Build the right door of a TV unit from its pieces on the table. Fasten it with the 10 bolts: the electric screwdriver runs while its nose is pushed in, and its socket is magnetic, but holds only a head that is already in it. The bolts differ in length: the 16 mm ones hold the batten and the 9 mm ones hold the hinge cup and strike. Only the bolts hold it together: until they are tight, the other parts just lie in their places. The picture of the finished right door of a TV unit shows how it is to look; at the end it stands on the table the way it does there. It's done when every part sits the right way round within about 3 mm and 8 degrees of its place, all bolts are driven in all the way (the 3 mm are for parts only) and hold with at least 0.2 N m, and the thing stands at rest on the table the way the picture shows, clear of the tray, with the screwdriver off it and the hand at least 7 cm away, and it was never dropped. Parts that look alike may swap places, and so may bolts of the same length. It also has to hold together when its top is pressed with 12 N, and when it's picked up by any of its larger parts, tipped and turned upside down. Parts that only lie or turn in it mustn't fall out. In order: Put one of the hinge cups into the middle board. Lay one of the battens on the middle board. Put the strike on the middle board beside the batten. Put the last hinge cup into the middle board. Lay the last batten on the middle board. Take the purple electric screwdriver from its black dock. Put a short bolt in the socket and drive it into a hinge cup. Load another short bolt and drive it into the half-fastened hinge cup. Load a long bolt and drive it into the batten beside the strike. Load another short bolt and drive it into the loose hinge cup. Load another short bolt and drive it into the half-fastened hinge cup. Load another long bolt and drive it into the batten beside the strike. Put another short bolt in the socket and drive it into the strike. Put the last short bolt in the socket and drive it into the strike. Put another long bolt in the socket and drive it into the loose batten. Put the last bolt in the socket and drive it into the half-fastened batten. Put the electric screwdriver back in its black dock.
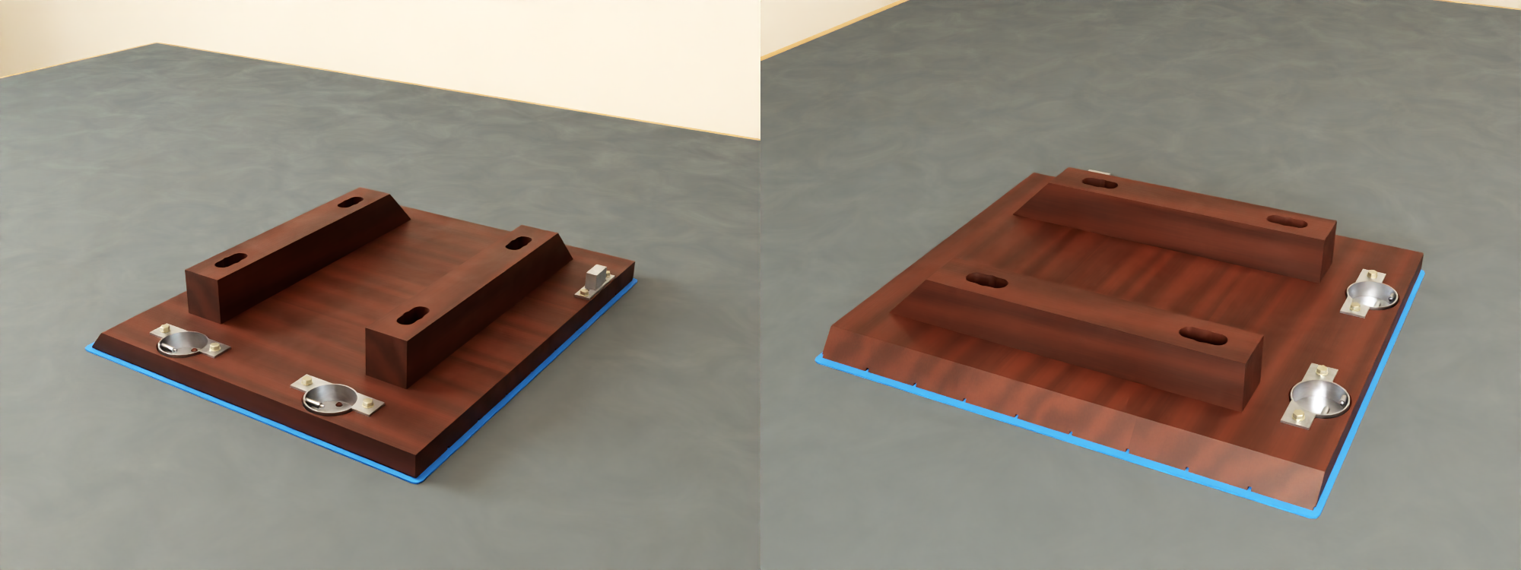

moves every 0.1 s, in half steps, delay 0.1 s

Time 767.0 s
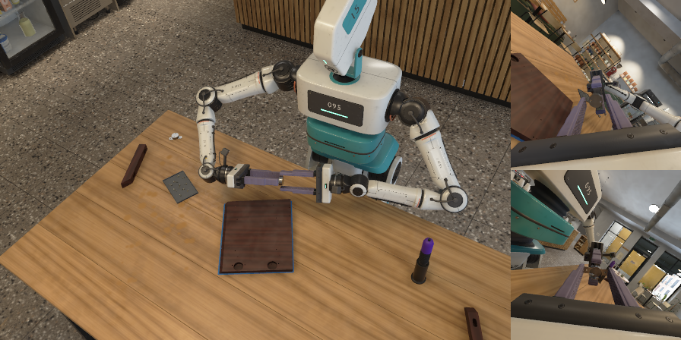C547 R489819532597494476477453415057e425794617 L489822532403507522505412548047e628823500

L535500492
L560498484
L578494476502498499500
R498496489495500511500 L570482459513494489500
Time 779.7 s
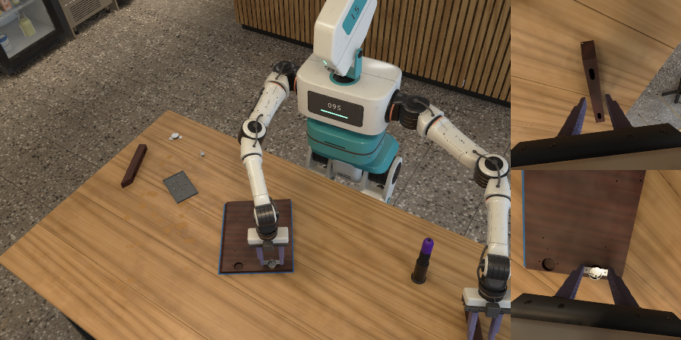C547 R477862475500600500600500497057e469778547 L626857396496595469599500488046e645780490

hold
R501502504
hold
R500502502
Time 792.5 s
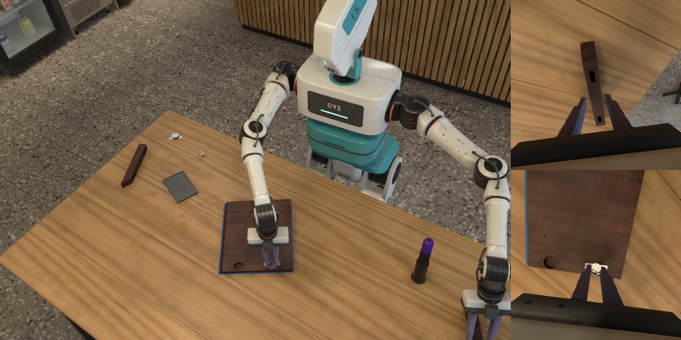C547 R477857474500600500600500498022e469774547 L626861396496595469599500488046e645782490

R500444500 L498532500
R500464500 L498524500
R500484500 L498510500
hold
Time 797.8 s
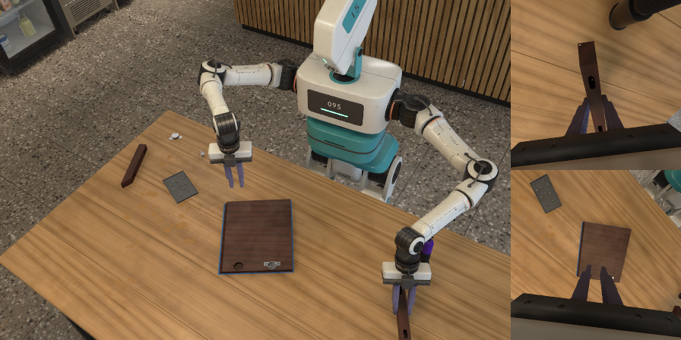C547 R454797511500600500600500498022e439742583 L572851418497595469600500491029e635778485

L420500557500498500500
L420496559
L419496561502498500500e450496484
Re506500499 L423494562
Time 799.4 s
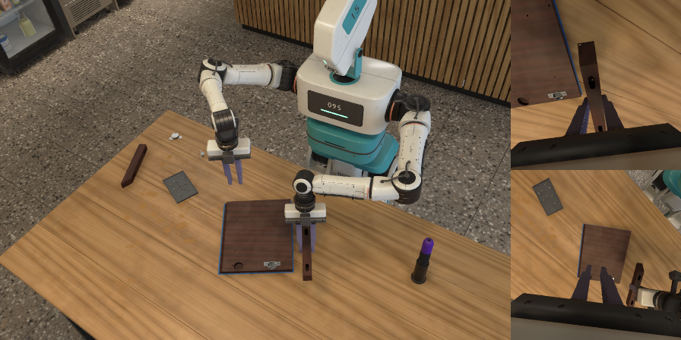C547 R453796512500600500600500498022e439741584 L504848478499595469600500496029e578780482

L438502578500500502500
L438504578498498501500
L442504579
L446506579
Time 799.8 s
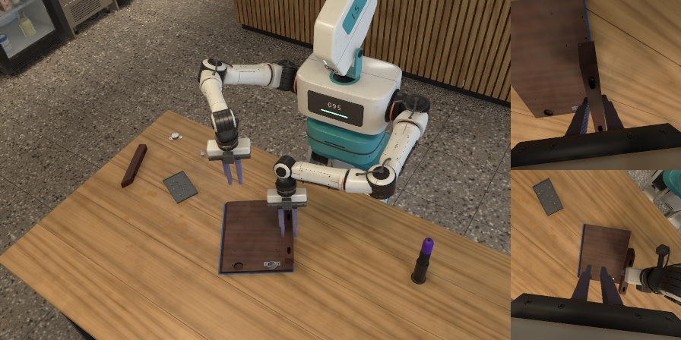C547 R453796512500600500600500498022e439741584 L492849493499595469600500497029e565781488

L454512571
L468530546
L483544520501500502500
L490546508
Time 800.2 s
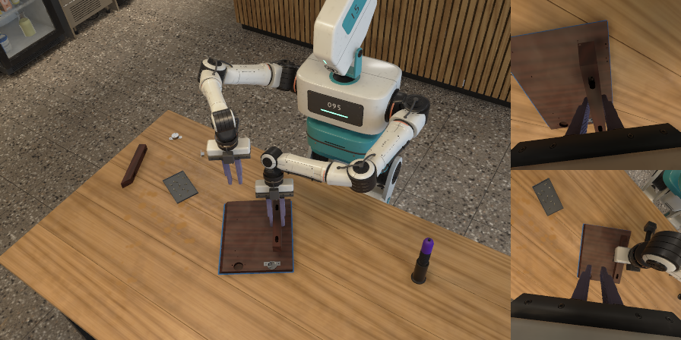C547 R453796512500600500600500498022e439741584 L483855506499595469600501497029e552785498

L495536503
L498518501500500500500
hold
hold
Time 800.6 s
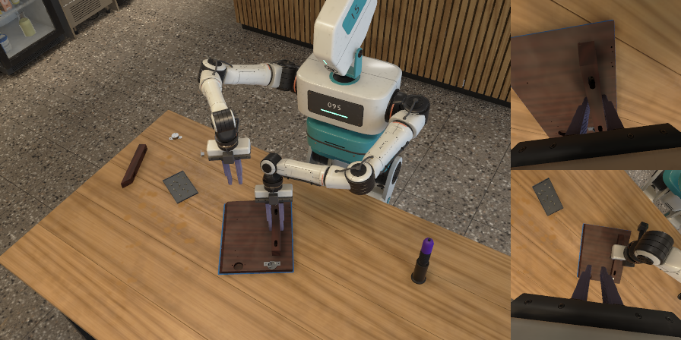C547 R453796512500600500600500498022e439741584 L482860507498595469600501497029e552787499

hold
hold
hold
hold
hold
hold
hold
L500500500
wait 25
L500500500
L500506502
L497512503502498500500
L497514503
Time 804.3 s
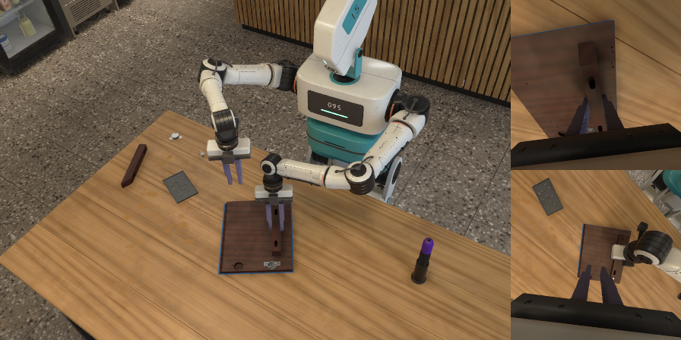C547 R453796512500600500600500498022e439741584 L482861507498595469600501497029e552788499

L500510502
L500506500
hold
hold
hold
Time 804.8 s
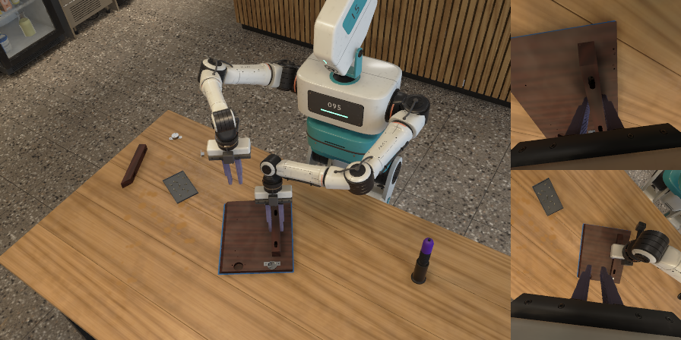C547 R453796512500600500600500498022e439741584 L482863507499595469600501498029e551789499

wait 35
L500506498501500502515
L500506498501500502512
hold
hold
hold
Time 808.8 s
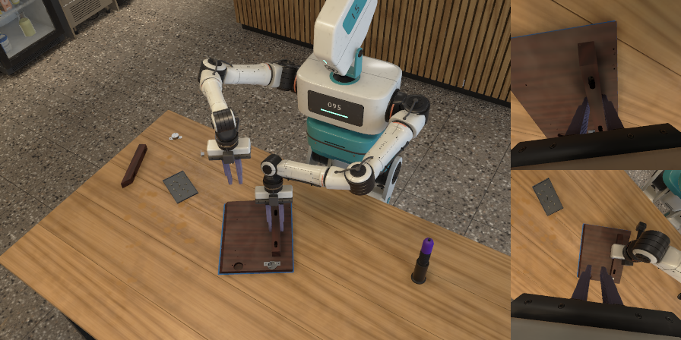C547 R453796512500600500600500498022e439741584 L482863507498595469600502498030e552789499

L500500500500500500500
L500496502
L498480501
L497462503
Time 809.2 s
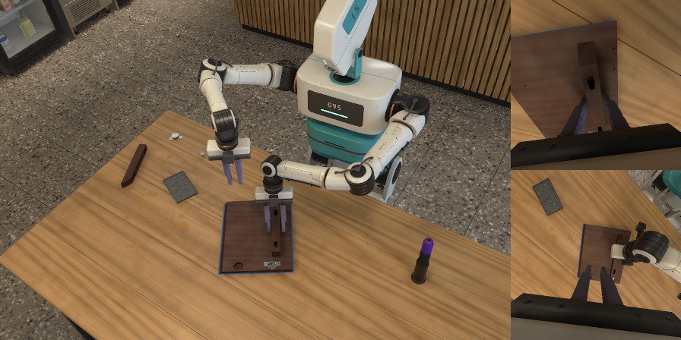C547 R453796512500600500600500498022e439741584 L482863507498595469600501498041e552788499

L499442504
L500428502
L500434502
L500454502
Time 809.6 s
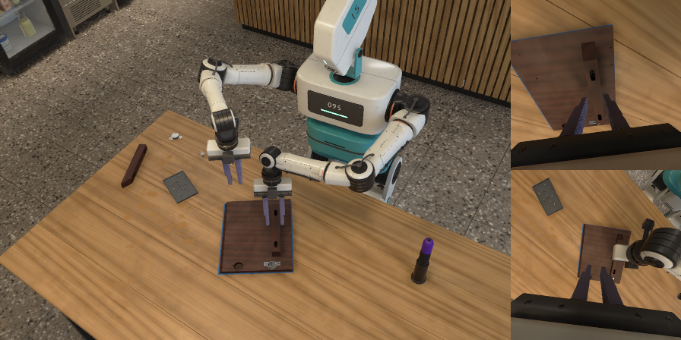C547 R453796512500600500600500498022e439741584 L481849508498595469600502498041e551781498

L500476502
L500492500
hold
hold
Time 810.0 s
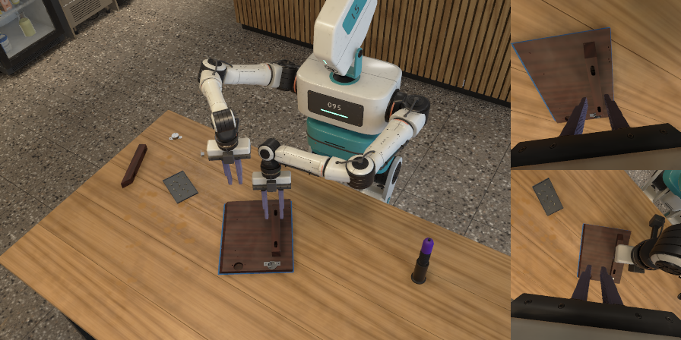C547 R453796512500600500600500498022e439741584 L481845508498595469600501498041e551780498

hold
B499500499
R497500503500502500500 L497500503 B497500493
R491500512500504500500 L489500510500504500500 B492500484
R482500524500506500500 L481500520500506500500 B486500473
R477498534500508500500 L477498525500508500500 B481501463
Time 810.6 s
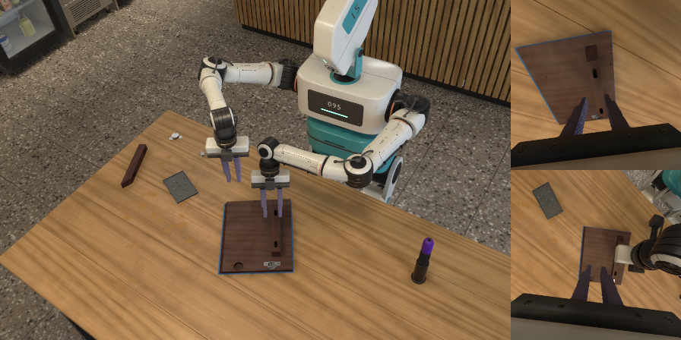C547 R450796519500600501600500492022e439741595 L478845514496595470600501493041e547780503

R477498538500508500500 L477498527500508500500 B476501454
R479500536500508500500 L477500527500508500500 B472501446
R483500535500508500500 L479500528498508501500 B469502439
R486498532500508500500 L483498527498508501500 B466502433
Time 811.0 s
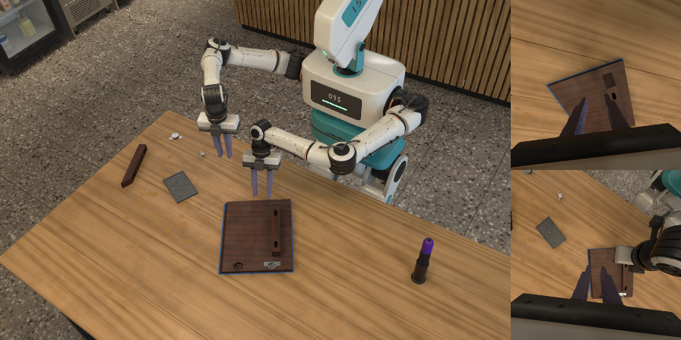C547 R442796553500600500596500471022e445742632 L468845542491595471596501472041e535779521

R491498527500506500500 L489498522500506500500 B464502428
R494500525500504500500 L491500518500506500500 B462503424
R495500521500504500500 L492500515 B461503422
R499498512 L496500509501502502500 B461503422
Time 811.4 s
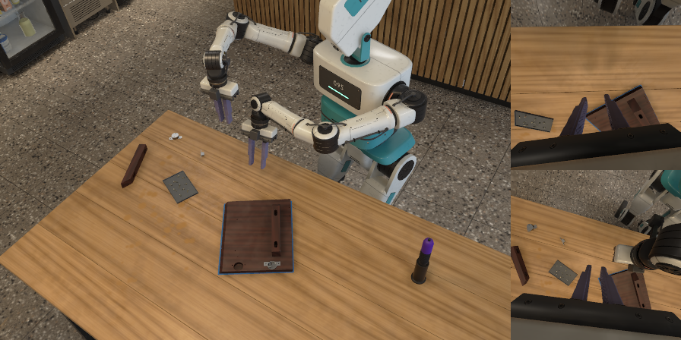C547 R443796594501600500586499450022e460743665 L466845577484595474587500450041e528779540

R501498506502502500500 L499500506 B461503423
R500500500 L500500500 B462503425
R501500494 L501498496500500500500 B464503428
R499500487500498500500 L500500490 B467502433
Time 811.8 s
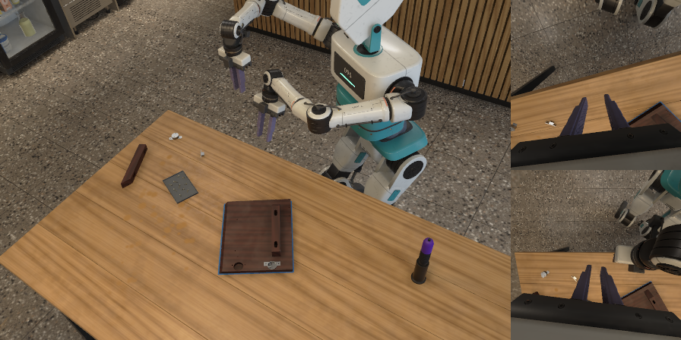C547 R459796641500600500569500427022e498743708 L476845618477595480570501428041e527779568

R496500481500496500500 L500500484500498500500 B470502439
R495500476500494500500 L499500479500494500500 B473501446
R494500472500494500500 L500500475500494500500 B477501455
R492500467500494500500e489490470 L499500471500494500500 B481500464
